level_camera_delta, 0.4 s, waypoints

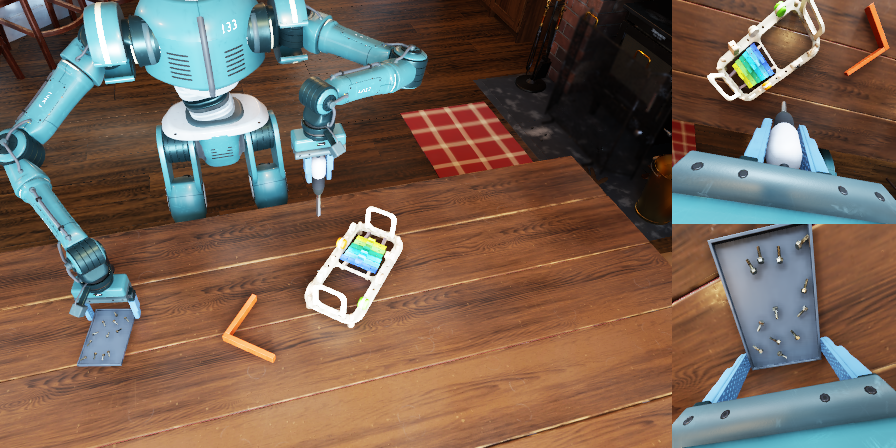R -499 1061 712, -1 100 0, -100 -1 -7, 97. L -22 795 914, 0 100 1, -97 0 -26, 34. Base. Camera 1074, 2 72 69, 100 -2 0

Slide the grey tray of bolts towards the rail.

R537497522500497499459 L500499501500500500466 B500500500
